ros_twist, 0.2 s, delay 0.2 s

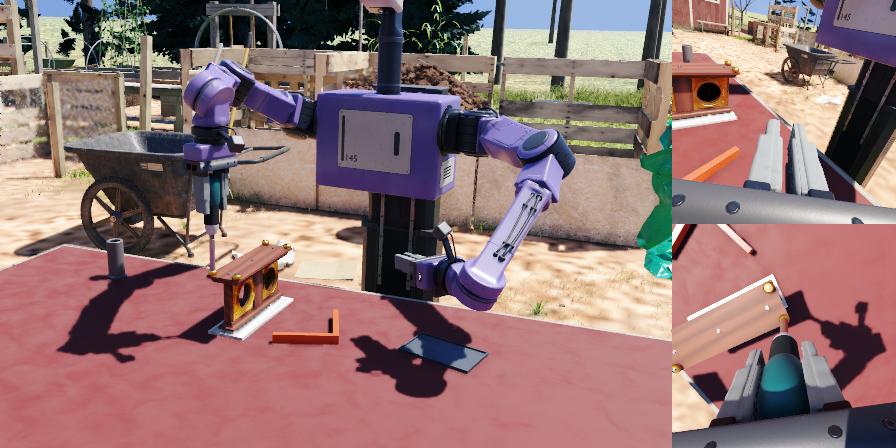R 635 -119 271, 1 0 -100, 98 -18 1, 35. L 455 217 162, -51 -85 -10, -86 51 0, 11. Base. Camera 1642 650 593, -86 -43 -27, -45 89 2

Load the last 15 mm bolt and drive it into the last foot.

right_twist: {linear: {x: 0.000, y: 0.000, z: 0.000}, angular: {x: 0.00, y: 0.00, z: 0.00}}
right_gripper: {position: 0.025}
left_twist: {linear: {x: 0.000, y: 0.000, z: 0.000}, angular: {x: 0.00, y: 0.00, z: 0.00}}
left_gripper: {position: 0.011}
cmd_vel: {linear: {x: 0.000, y: 0.000}, angular: {z: 0.00}}
